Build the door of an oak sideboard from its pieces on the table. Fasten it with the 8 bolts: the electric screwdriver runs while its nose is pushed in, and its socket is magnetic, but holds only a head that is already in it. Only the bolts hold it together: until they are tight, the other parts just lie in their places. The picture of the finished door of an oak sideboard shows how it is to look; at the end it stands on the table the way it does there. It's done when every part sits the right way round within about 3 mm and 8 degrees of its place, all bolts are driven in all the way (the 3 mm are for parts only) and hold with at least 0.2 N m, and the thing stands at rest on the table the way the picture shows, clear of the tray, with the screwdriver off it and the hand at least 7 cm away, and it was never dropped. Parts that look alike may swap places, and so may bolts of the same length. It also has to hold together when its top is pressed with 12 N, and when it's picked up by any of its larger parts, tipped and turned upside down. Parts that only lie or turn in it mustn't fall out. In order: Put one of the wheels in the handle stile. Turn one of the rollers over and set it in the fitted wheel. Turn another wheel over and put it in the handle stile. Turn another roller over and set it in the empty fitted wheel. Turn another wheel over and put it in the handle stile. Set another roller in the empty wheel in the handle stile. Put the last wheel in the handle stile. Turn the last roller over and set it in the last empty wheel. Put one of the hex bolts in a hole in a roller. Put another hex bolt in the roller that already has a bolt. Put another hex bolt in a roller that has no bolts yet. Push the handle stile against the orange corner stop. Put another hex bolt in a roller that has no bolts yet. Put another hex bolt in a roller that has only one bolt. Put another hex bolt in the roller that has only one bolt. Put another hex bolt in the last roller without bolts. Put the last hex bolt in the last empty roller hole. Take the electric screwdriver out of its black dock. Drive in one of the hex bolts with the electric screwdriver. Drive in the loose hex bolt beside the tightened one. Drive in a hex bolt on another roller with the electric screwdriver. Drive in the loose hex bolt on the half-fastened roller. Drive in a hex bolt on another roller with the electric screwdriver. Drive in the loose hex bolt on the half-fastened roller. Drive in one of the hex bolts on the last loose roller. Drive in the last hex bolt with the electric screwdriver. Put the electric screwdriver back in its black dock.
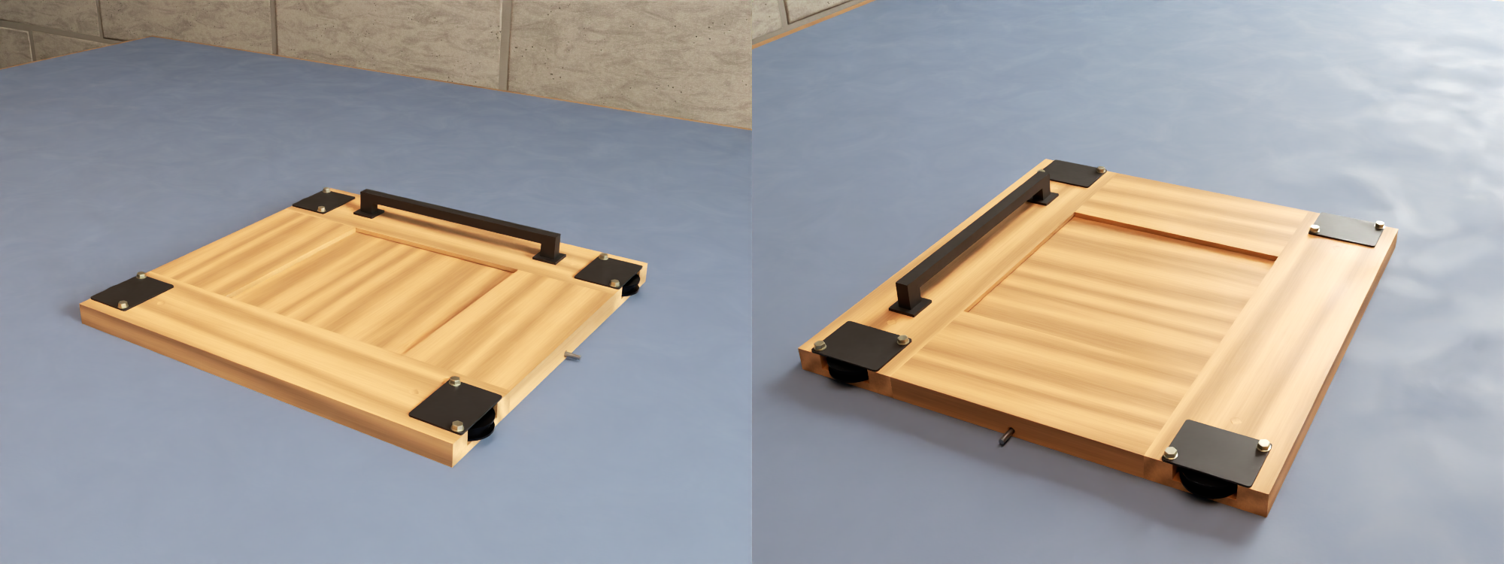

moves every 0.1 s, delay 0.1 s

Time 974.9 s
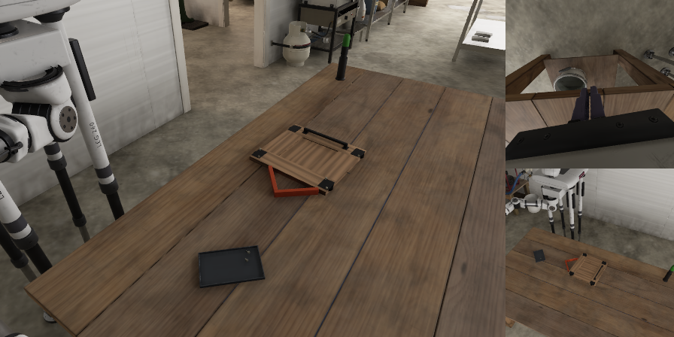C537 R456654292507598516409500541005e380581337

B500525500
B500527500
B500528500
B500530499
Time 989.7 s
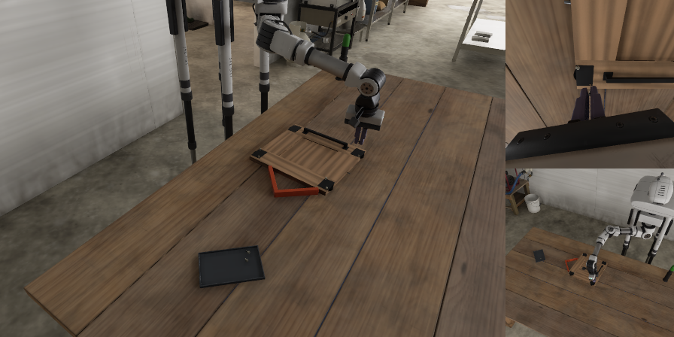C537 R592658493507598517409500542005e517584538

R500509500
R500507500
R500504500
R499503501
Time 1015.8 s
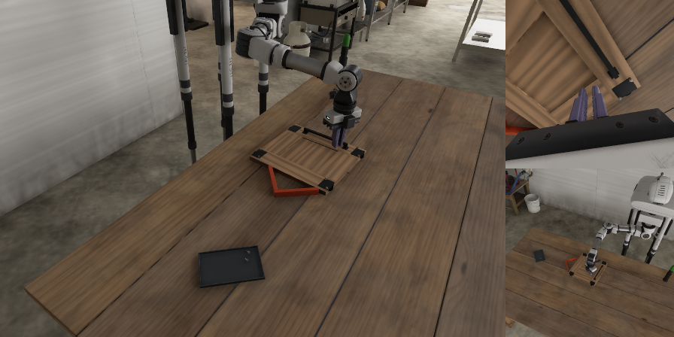C537 R572655488500600500590500543011e499588541

B500495500
B500491500
B500488500
B500485500
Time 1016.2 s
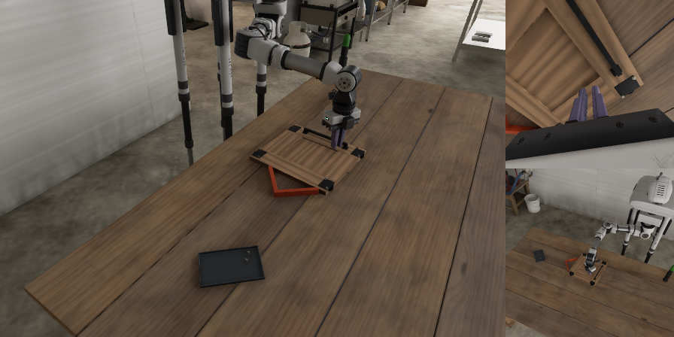C537 R570655485500600500590500543011e497588538

B500481500
B500478500
B500475501
B500472501
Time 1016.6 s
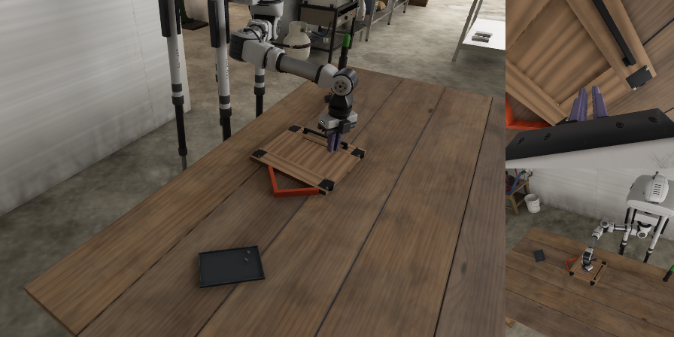C537 R565655478500600500590500543011e493588531

B500469501
B500467500
B500464500
B500462500
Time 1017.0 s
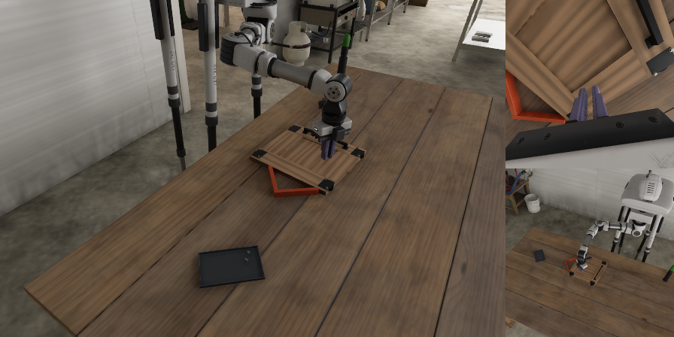C537 R559655468500600500590500543011e487588523

B500460500
B500458500
B499456501
B499455501
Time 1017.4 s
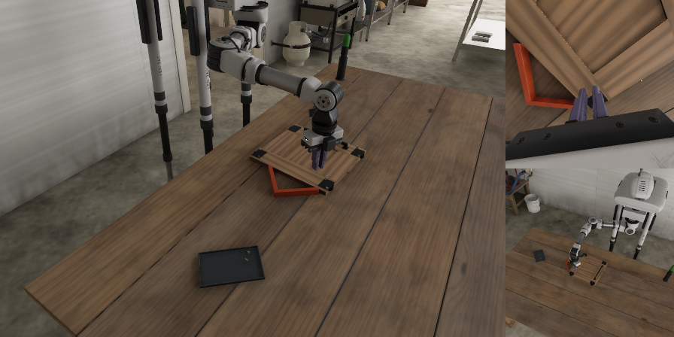C537 R548655453500600500590500543011e476588506

B500454501
B500454500
B500453500
B500452500
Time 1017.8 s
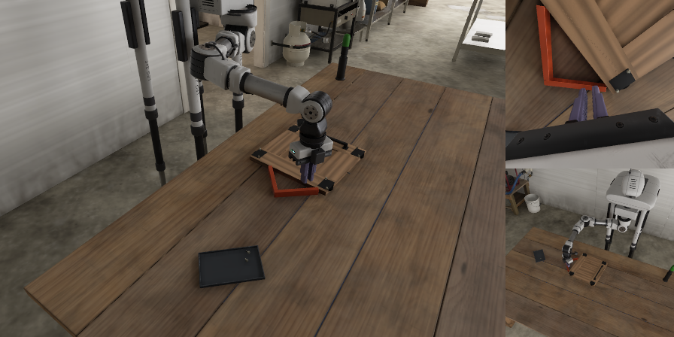C537 R538655437500600500590500544011e465588490

B500452501
B500452501
B500453501
B500453500
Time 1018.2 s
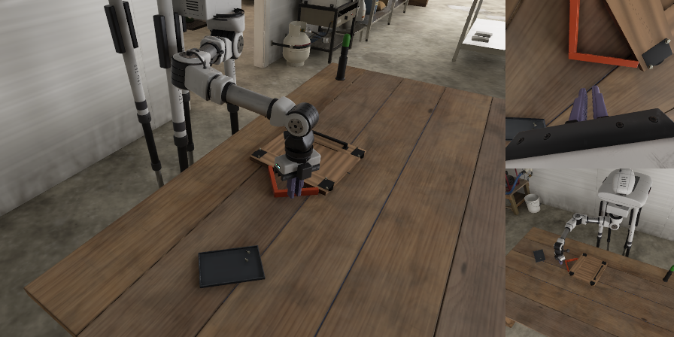C537 R527655421500600500590500544011e454588474

B500454500
B500455501
B500457501
B500459501
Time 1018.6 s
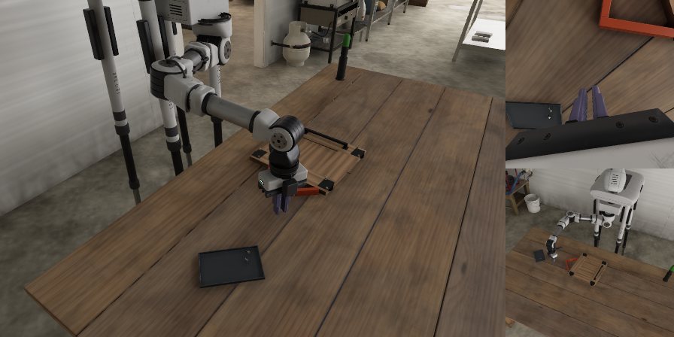C537 R517655406500600500590500544011e444588459

B500461500
B500463500
B499465500
B499467500
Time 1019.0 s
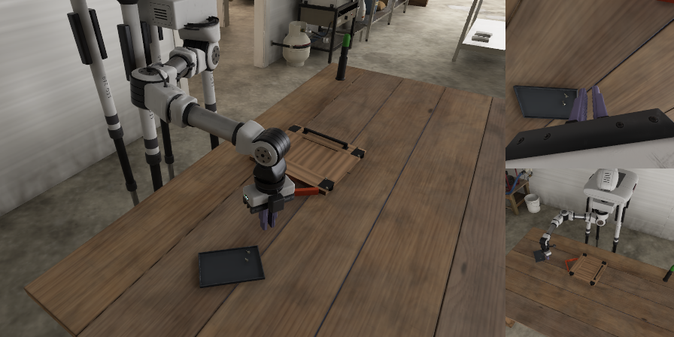C537 R508655393500600500590500544011e435588446

B500470500
B500473501
B500476501
B500479500
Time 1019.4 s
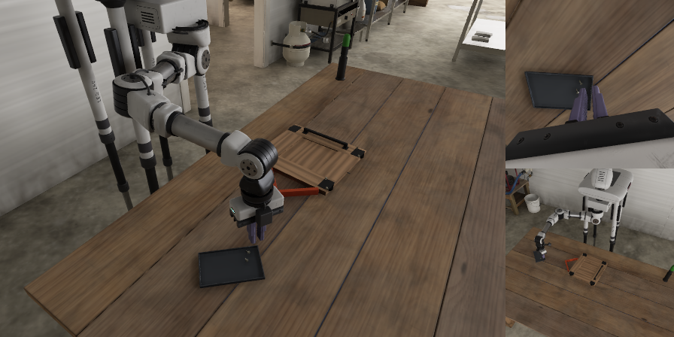C537 R502655384500600500590500544011e429588436

B500482500
B500485500
B500489500
B500493500
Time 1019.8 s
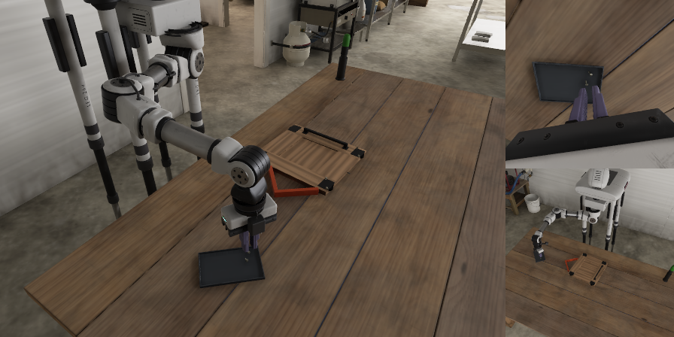C537 R499655379500600500590500544011e426588432

B500496500
hold
hold
hold
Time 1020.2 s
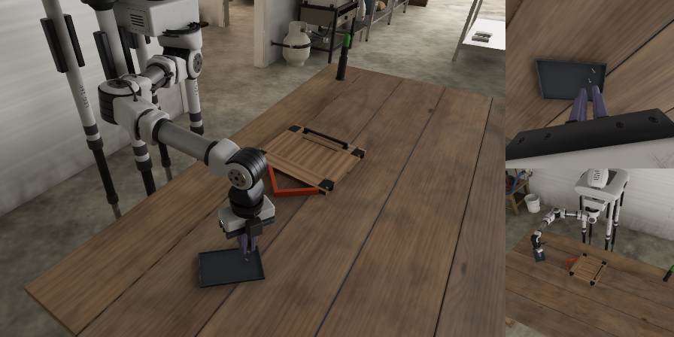C537 R498655378500600500590500544011e425588430

hold
hold
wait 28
R500504500
R500513501500499500500
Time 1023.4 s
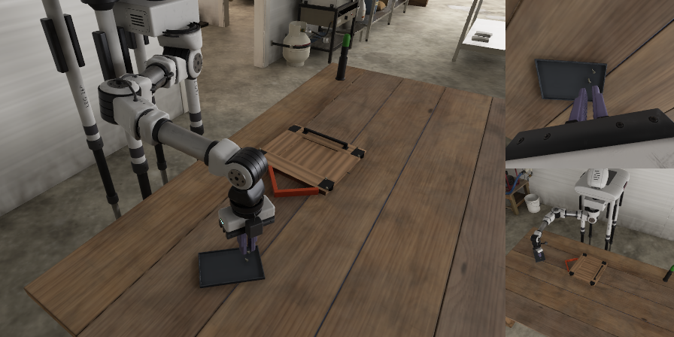C537 R498656378500600500590500544011e425588430

R500521502500498500500
R500523502500498500500
R499519501500498500500
R499514500
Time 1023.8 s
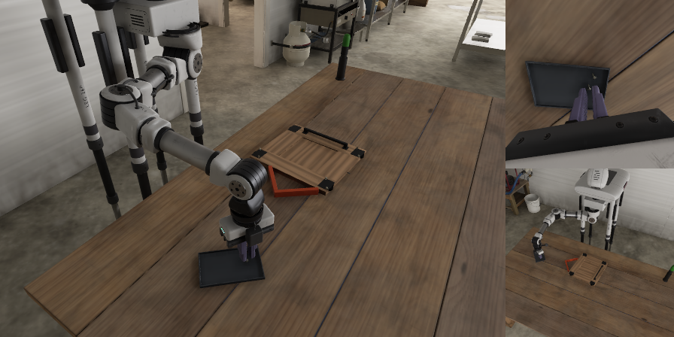C537 R498664379500600500589500546011e425592430

R499509499
hold
hold
R500500500500500500496
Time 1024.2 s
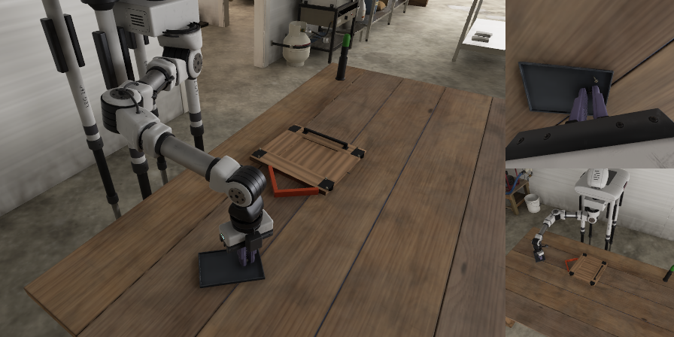C537 R497666378500600500588500547011e425593430

hold
hold
R500500501500500500504
R500500501500500500504
R500500500
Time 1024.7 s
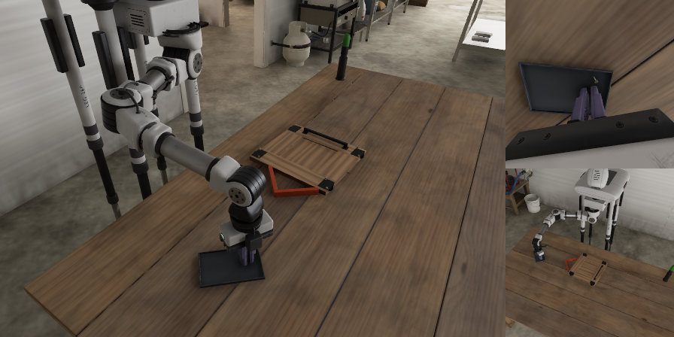C537 R497666378500600500588500547006e425593430

hold
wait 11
R500497500
R500491500500502500500
R500489500500506500500
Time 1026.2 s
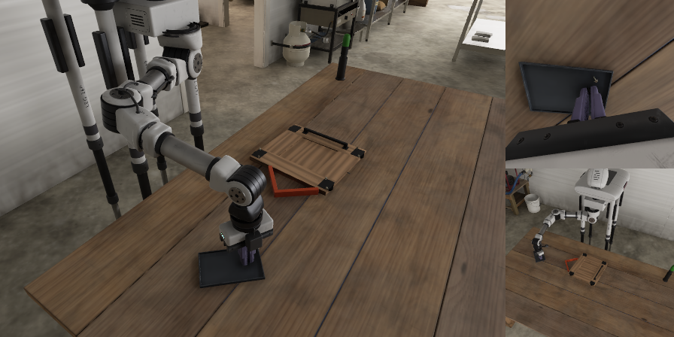C537 R498665378500600500589500546006e425592430

R500492500500514500500
R500497499500522500500
R500499499500530500500
R500500499500535500500
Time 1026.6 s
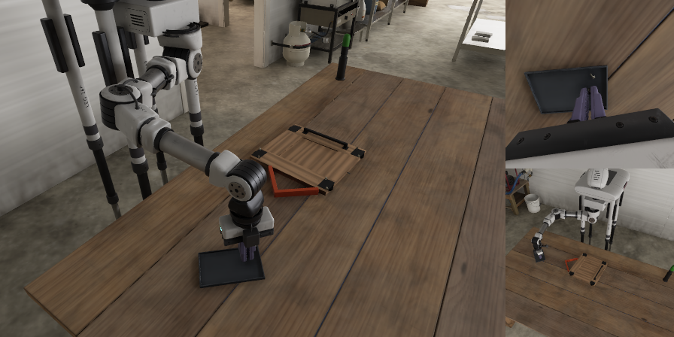C537 R497663378500600500598500519006e425591430

R500500500500537500500
R500501500500537500500
R501500500500537500500
R501500499500537500500
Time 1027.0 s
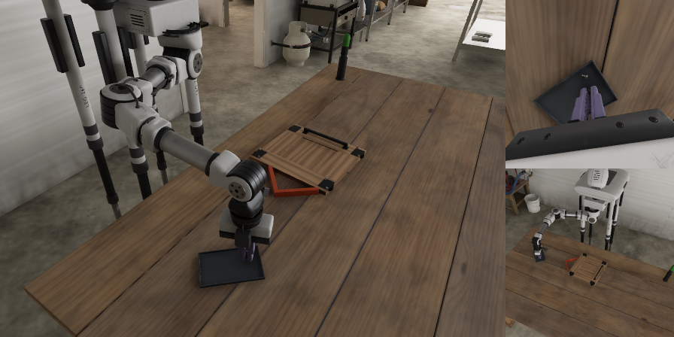C537 R498663378500600500594500467006e425590430

R500500499500537500500
R500500499500537500500
R500500500500537500500
R500500500500537500500
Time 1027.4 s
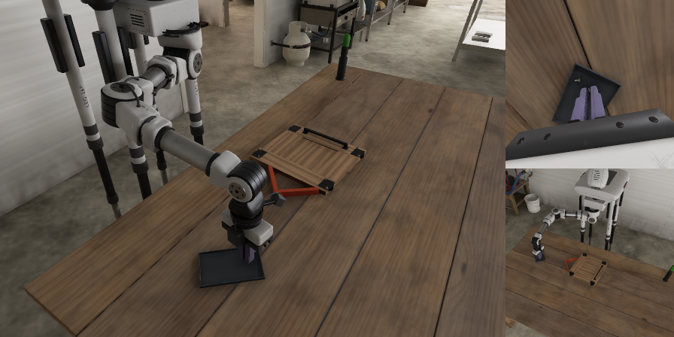C537 R498663378500600500569500428006e426589430

R500501499500537500500
R501500499500537500500
R501500499500536500500
R501500499499536500500
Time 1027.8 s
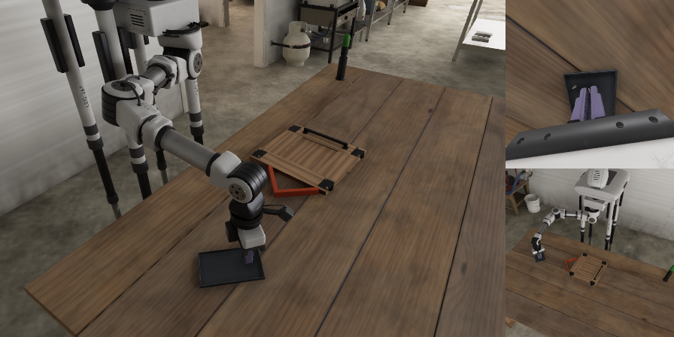C537 R498663378500600501518501402006e426588430

R500500499499537500500
R500500500500537500500
R500500500500537500500
R500500499500537500500
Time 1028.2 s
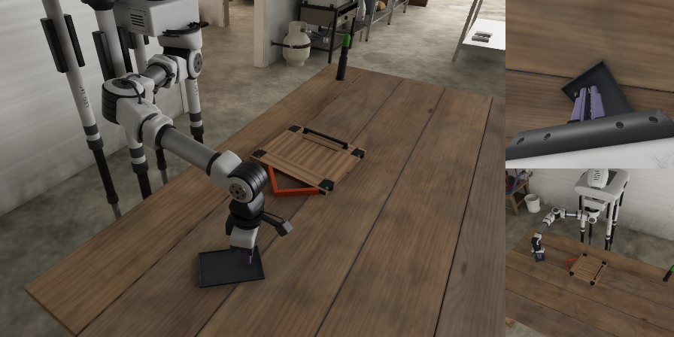C537 R498663377500600500472500404006e426587430

R500499499500537500500
R500499500500536500500
R501500500500533500500
R501501500500528500500
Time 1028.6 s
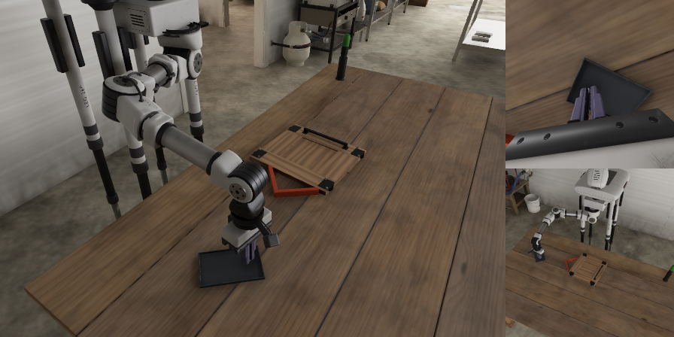C537 R498663377500600500425500434006e427586430

R500501500500523500500
R499502500500516500500
R499505500500509500500
R500508499500504500500
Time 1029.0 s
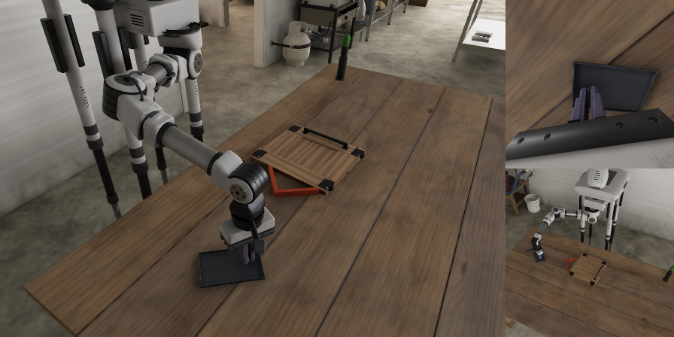C537 R498664377500600500411500455006e427585430

R501508499
R501506500
hold
hold
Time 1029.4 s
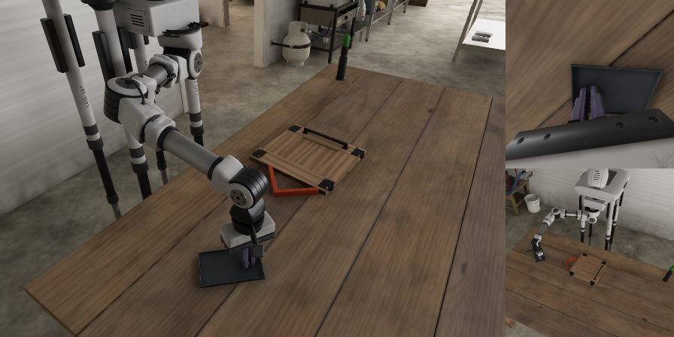C537 R498666377500600500410500456006e428587430

hold
hold
hold
hold
hold
hold
R500501500500500500515
R500501500500500500505
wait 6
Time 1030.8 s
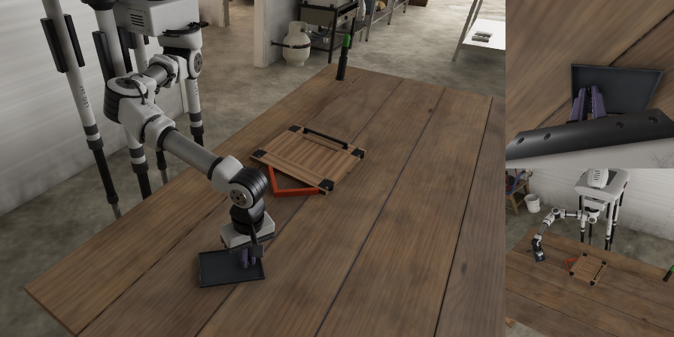C537 R498666377500600500410500456011e428587430

hold
hold
hold
hold
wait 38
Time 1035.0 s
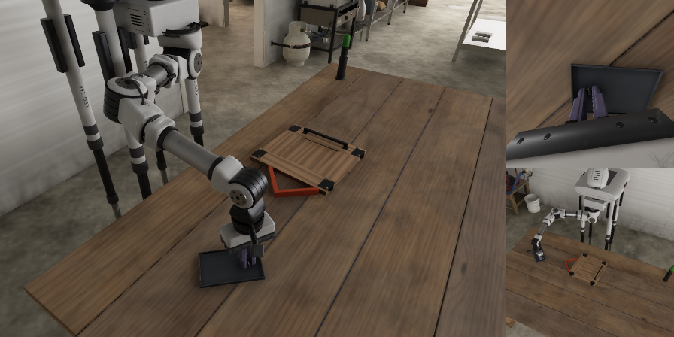C537 R498666377500600500410500456011e428587430

hold
hold
hold
hold
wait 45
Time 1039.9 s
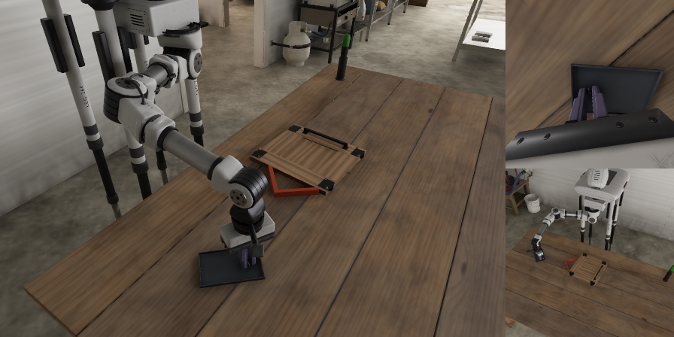C537 R498666377500600500410500456011e428587430

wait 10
R500498500
R499491499
R497482496498500499500
R491475489492500496500
R484472480486500493500e468487510
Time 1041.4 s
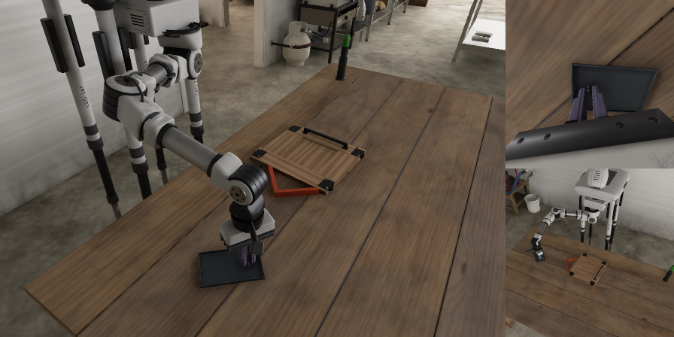C537 R497662376501600498410500456011e425583431

R476471471481500490500
R471474465477500488500
R466480461474500487500
R464489460472500486500
